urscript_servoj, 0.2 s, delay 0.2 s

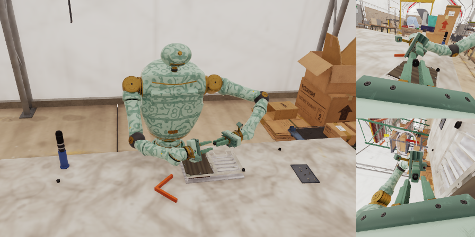R joints 53 1 -40 74 -95 86 -35, 478 137 144, -36 93 -1, 39 14 -91, 26. L joints 49 76 -65 118 -1 37 -143, 463 180 145, 36 -93 -1, -93 -36 -10, 16. Torso joints 212. Base. Camera 1699 -284 1013, -85 17 -49, 18 98 4
servoj([0.9320, 0.0155, -0.6953, 1.2905, -1.6495, 1.5032, -0.6051]) # right
rq_move(195) # right
servoj([0.8533, 1.3299, -1.1277, 2.0592, -0.0120, 0.6387, -2.4929]) # left
rq_move(217) # left
set_torso([0.212])
set_base([0.000, 0.000, 0.0000])

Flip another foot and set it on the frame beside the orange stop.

servoj([0.9189, -0.0132, -0.6773, 1.2919, -1.6880, 1.5057, -0.5954]) # right
servoj([0.8486, 1.3307, -1.1231, 2.0650, -0.0038, 0.6328, -2.4973]) # left
rq_move(255) # left
set_torso([0.211])
set_base([0.000, 0.000, -0.0001])
